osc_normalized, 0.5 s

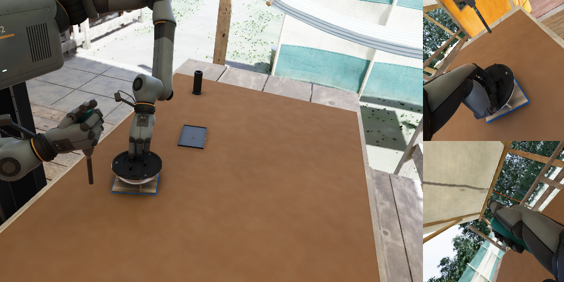R 517 -104 1084, -1 95 32, 98 -4 17, 0, tips 69 94 78, 24 36 85, 6 25 70, -12 22 62. L 478 64 825, 0 -8 -100, -56 82 -7, 0, tips 17 -36 108, 24 -51 108, 6 -45 65, -13 -43 58. Base. Camera 1046 -617 1478, -35 76 -55, 87 48 10

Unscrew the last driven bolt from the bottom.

[0.000, 0.000, 0.000, 0.000, 0.000, 0.000, 1.00, 0.000, 0.000, 0.000, 0.000, 0.000, 0.000, 0.000, 0.000, 0.000, 0.000, 0.000, 0.000, 0.000, 0.000, 0.000, 0.000, 0.000, 0.000, 1.00, 0.000, 0.000, 0.000, 0.000, 0.000, 0.000, 0.000, 0.000, -0.013, 0.000, 0.000, 0.000, 0.000, 0.000, 0.000]
